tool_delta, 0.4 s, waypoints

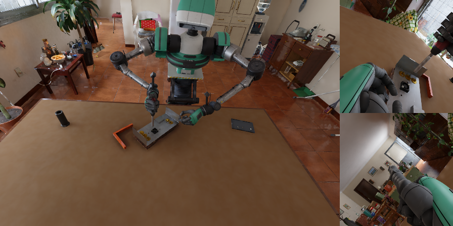R -4 476 558, 71 -9 -70, -71 -13 -70, 0, tips 65 95 80, 21 36 68, 5 32 57, -11 29 53, -28 35 67. L 99 635 666, -88 37 30, 30 -6 95, 1, tips 17 -35 106, 18 -59 107, 6 -43 74, -10 -40 66, -21 -39 60. Base. Camera 1515, 5 68 74, 100 -7 0

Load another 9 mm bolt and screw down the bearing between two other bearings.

R466530479502500500500t499501500i500501496m500503499r499502498l501501496 L503475549518473487499t500500500i500500500m500500500r500500500l500500500 B500500500
